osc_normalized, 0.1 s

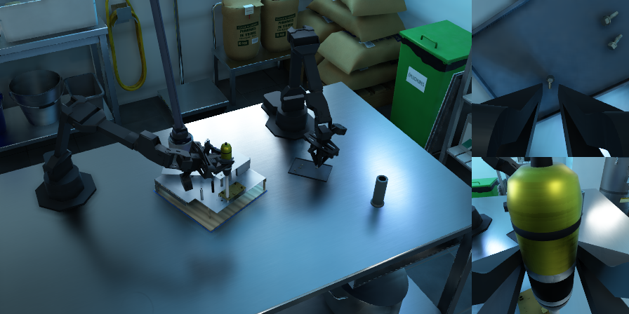R 434 15 248, 5 94 -33, 100 -6 0, 34. L 350 421 22, 0 0 -100, -98 -20 0, 13. Camera 1635 -504 1308, -71 32 -63, 42 91 -1

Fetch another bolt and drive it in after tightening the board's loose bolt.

[-0.003, 0.003, 0.001, 0.000, 0.000, 0.000, 0.11, 0.000, 0.000, -0.011, -0.002, -0.002, 0.003, 0.62]
